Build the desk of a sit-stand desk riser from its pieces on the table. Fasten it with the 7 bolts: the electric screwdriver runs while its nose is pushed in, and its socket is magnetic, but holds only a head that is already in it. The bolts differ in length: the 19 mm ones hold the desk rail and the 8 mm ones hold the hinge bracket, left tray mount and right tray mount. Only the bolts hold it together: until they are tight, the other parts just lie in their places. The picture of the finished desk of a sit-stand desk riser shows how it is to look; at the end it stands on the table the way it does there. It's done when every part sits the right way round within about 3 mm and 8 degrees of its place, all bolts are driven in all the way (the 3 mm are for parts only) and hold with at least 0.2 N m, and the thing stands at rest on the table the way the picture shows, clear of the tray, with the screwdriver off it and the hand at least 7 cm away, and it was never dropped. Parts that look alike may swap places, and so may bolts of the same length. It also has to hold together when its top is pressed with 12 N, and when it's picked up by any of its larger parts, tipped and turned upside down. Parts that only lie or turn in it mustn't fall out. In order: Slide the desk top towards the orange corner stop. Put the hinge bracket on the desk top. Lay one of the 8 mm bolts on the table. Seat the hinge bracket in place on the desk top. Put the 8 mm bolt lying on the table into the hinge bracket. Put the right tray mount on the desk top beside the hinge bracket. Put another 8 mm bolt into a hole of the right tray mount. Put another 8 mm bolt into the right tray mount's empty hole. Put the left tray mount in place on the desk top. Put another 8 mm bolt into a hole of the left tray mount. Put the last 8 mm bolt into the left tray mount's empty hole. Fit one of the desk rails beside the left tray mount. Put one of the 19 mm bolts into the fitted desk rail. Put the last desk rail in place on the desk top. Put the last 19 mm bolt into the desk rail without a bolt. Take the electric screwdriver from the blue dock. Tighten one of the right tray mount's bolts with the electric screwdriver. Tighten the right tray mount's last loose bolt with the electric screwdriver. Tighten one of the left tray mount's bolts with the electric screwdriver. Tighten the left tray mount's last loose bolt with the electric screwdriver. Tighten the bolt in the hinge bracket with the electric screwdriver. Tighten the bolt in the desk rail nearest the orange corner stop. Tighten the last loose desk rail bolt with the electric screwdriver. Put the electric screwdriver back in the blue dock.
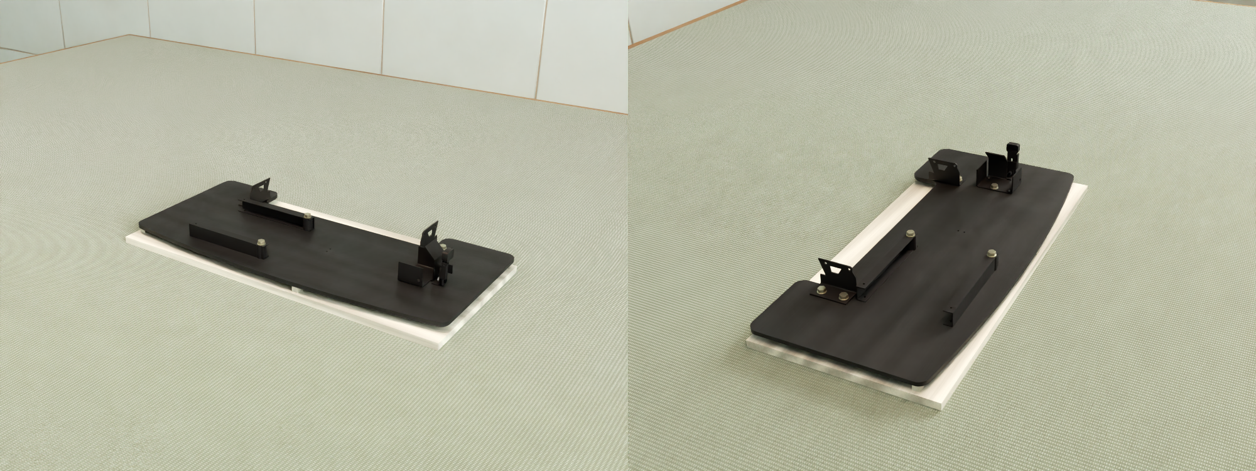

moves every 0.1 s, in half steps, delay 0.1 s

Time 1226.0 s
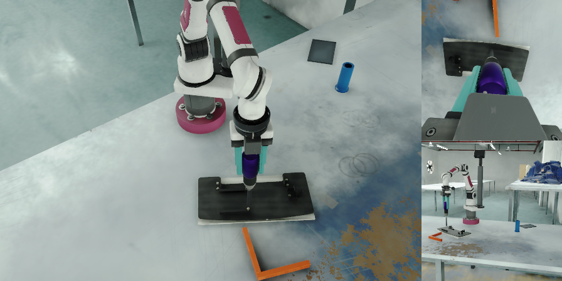C549 R513661363501600498400501498037

R496532507
R496536511498500499500
R498522508
hold
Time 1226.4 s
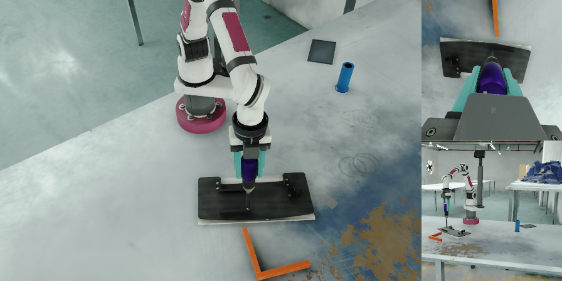C549 R512667364501600497400501498037

hold
hold
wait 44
R499502497
R499504497503500499500
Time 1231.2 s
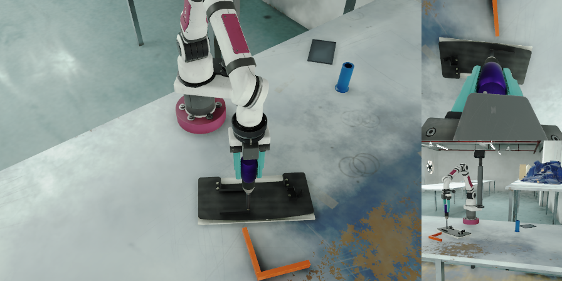C549 R512667364501600497400501498037

R499504497
R500502500
hold
hold
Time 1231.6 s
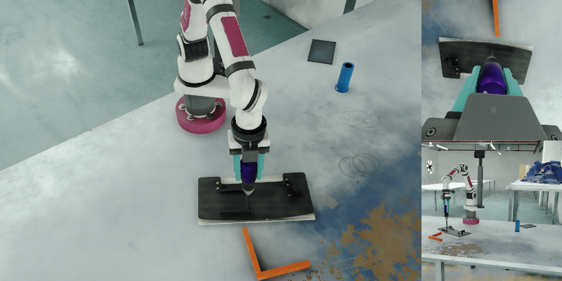C549 R512668364502600499400502498037

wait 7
R500504500
R500506500
R500506500
R500508500
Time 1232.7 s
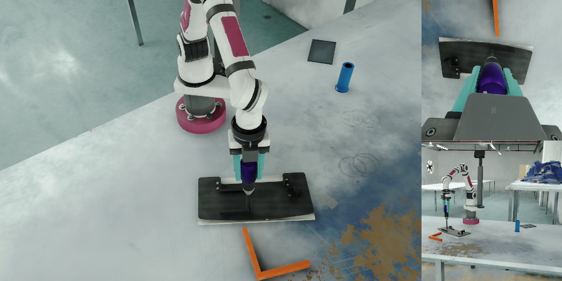C549 R512668364502600498400502498037

hold
R500508500
hold
hold
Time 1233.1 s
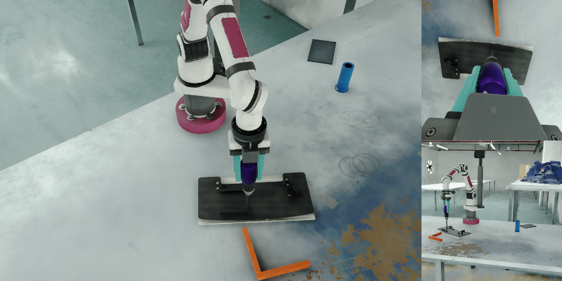C549 R512669364502600498400502498037

hold
R499506502
hold
hold
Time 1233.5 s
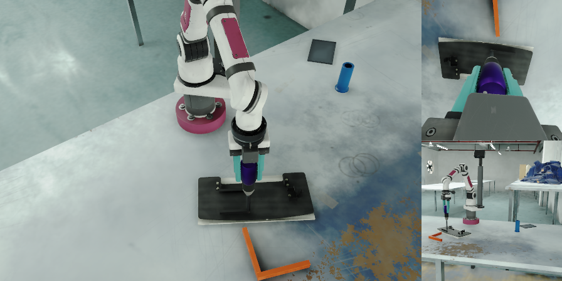C549 R512669364502600498400502498037

R500506500
hold
hold
hold
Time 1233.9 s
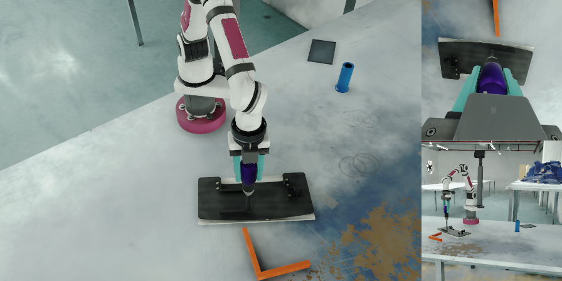C549 R512669364502600498400502498037

R500506500
hold
hold
R500506500
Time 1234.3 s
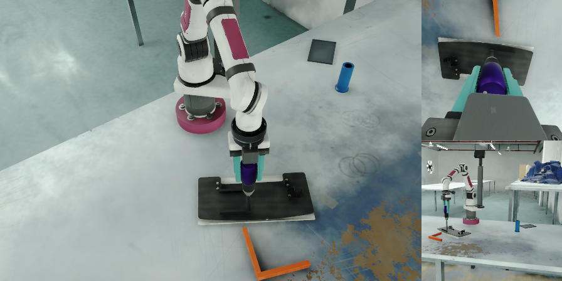C549 R512670364502600498400502498037

hold
hold
hold
R499506502
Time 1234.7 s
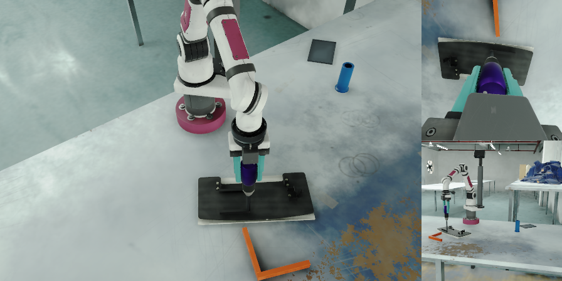C549 R512670364502600498400502498037

hold
hold
hold
R500506500
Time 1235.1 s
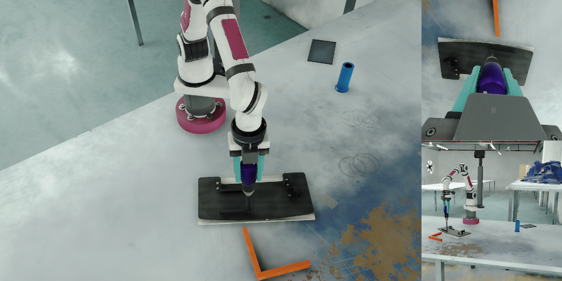C549 R512670364502600498400502498037

hold
hold
hold
hold
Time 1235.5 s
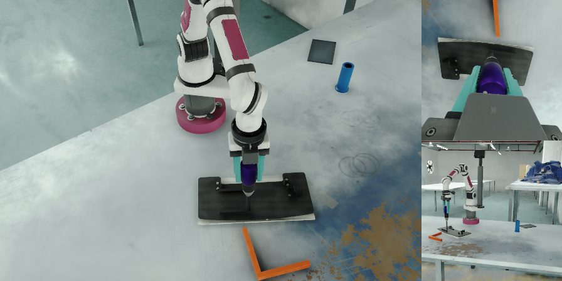C549 R512670364502600498400502498037

hold
hold
hold
hold
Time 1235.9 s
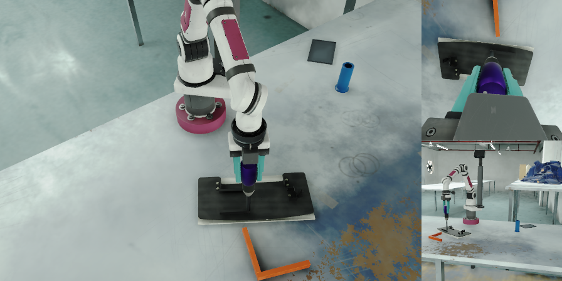C549 R512670364502600498400502498037

hold
hold
hold
hold
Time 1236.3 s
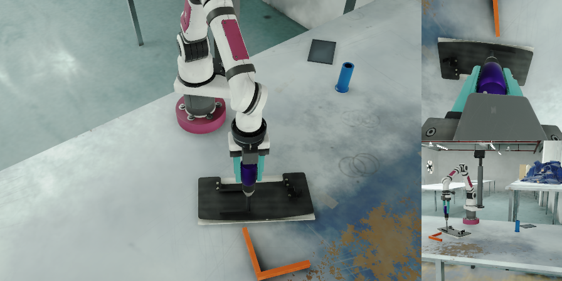C549 R512670364502600498400502498037

hold
hold
hold
hold
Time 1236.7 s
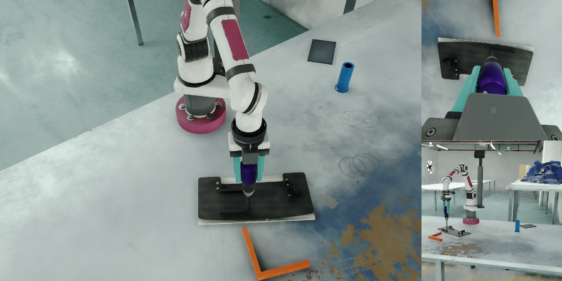C549 R512670364502600498400502498037

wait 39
R497506501
hold
R499506502
hold
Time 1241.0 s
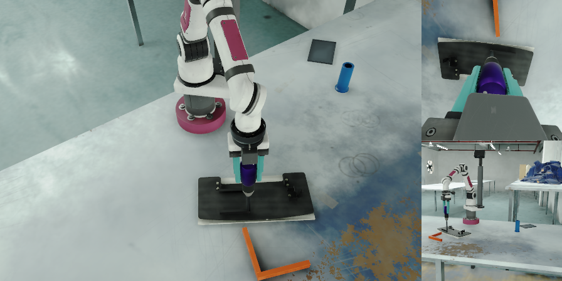C549 R512670364503600498400502498037

R500506500
R500506500
hold
R500506500
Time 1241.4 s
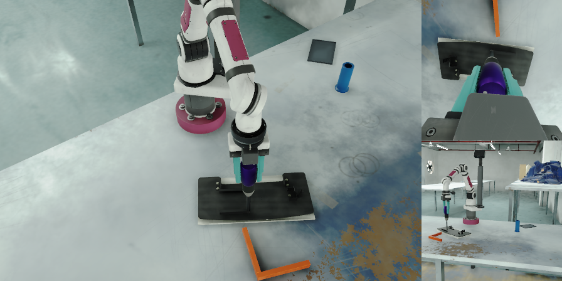C549 R512671364502600498400502498037

hold
R500506500
R500506500
hold
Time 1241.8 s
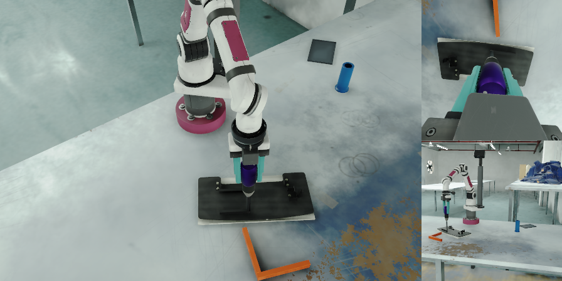C549 R512671364502600498400502498037

R500506500
hold
R500506500
hold
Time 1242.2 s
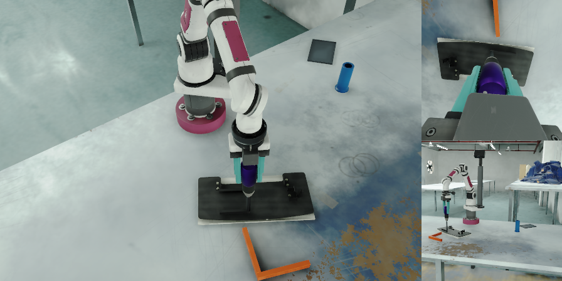C549 R512671364502600498400502498037

hold
hold
R497506501
hold
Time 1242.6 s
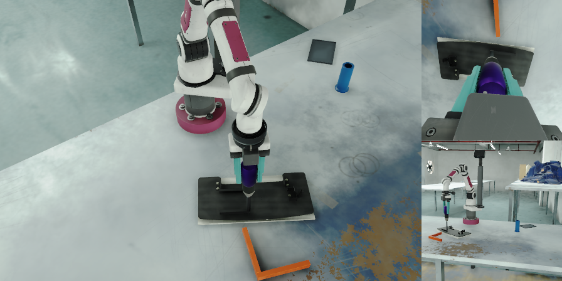C549 R513671364502600498400502498037

R500508500
hold
hold
hold
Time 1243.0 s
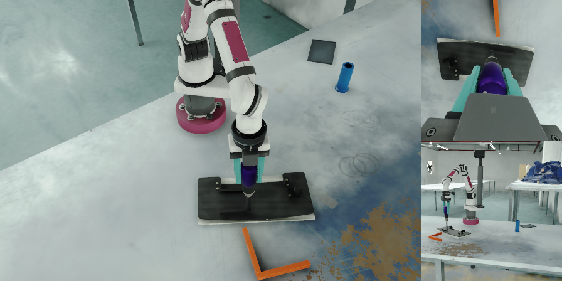C549 R513671364502600498400502498037

hold
hold
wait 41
R500504500
R500502500
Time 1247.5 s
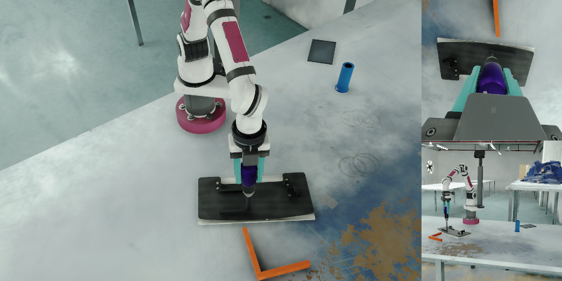C549 R513671364502600498400502498037

R499500502
R500500500
R502500501501500503500
R506502501501500507500
